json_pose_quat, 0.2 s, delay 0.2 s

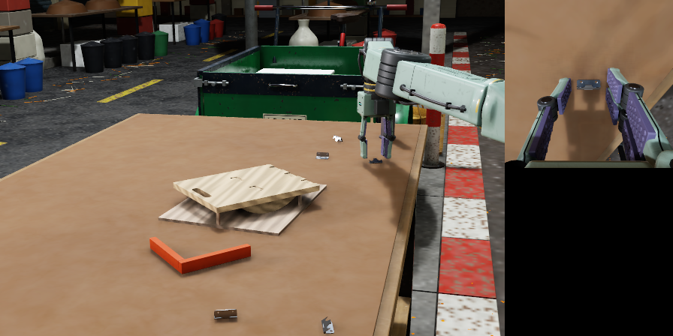R 555 -615 31, 0 1 -100, -90 -43 0, 45. Base. Camera 382 1092 483, 27 -92 -28, -96 -27 -2
{"arm": {"position": [0.555, -0.615, 0.031], "rotation": [0.003, -0.845, 0.535, 0.001], "gripper": 0.045}, "base": [0.000, 0.000, 0.000]}

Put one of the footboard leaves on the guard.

{"arm": {"position": [0.555, -0.615, 0.018]}}
